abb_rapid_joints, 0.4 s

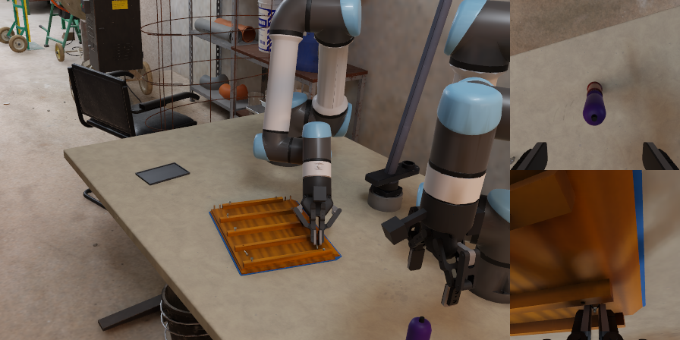R joints 45 28 134 198 82 -10, 331 81 797, 32 51 -80, -85 53 0, 6. L joints -33 0 98 98 90 -49, 542 577 1054, 0 0 -100, -27 -96 0, 84. Camera 1157 989 1547, -51 -75 -43, -83 55 4
T_ROB_R: MoveAbsJ [44.6,27.7,133.9,198.3,82.2,-10.5], vmax, fine, tool0;
T_ROB_R: g_MoveTo 6.4;
T_ROB_L: MoveAbsJ [-33.4,0.0,98.0,97.9,89.9,-49.2], vmax, fine, tool0;
T_ROB_L: g_MoveTo 84.4;

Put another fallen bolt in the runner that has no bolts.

T_ROB_R: MoveAbsJ [44.7,20.9,132.3,187.5,82.1,-11.0], vmax, fine, tool0;
T_ROB_R: g_MoveTo 6.5;
